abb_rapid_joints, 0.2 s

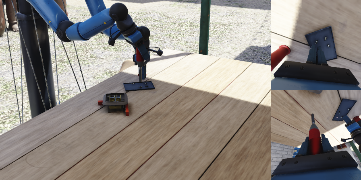R joints 3 42 76 27 -102 -52, 703 -148 240, 25 42 -87, -85 53 1, 38. L joints -18 27 72 0 -99 -151, 570 56 46, -1 0 -100, 19 -98 0, 8. Torso joints 660. Base. Camera 1514 -1475 740, -50 77 -39, 84 54 -2
T_ROB_R: MoveAbsJ [2.8,41.8,76.3,26.5,-101.7,-51.6], vmax, fine, tool0;
T_ROB_R: g_MoveTo 37.7;
T_ROB_L: MoveAbsJ [-18.0,26.7,72.3,0.2,-99.2,-151.0], vmax, fine, tool0;
T_ROB_L: g_MoveTo 8.2;
Set_torso [660.2];
Set_base [0.0,0.0,0.0];

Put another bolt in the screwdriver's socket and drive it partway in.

T_ROB_R: MoveAbsJ [2.8,41.8,76.6,26.5,-101.9,-51.6], vmax, fine, tool0;
T_ROB_R: g_MoveTo 28.0;
T_ROB_L: MoveAbsJ [-18.0,26.7,72.0,0.2,-98.9,-151.0], vmax, fine, tool0;
T_ROB_L: g_MoveTo 9.1;
Set_base [0.0,-0.1,0.0];
